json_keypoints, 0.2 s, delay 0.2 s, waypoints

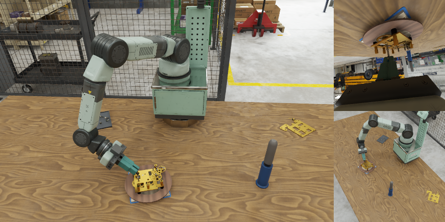R 464 -146 85, 24 83 -51, -96 28 0, 4. Camera 1105 63 806, -82 -10 -57, -10 99 -3
{"arm": {"points": [435.2, -244.9, 146.8, 475.2, -149.1, 85.4, 452.2, -142.5, 85.4]}}

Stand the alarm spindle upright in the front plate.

{"arm": {"points": [434.8, -244.6, 143.0, 474.8, -149.0, 81.4, 452.6, -142.5, 81.4]}}
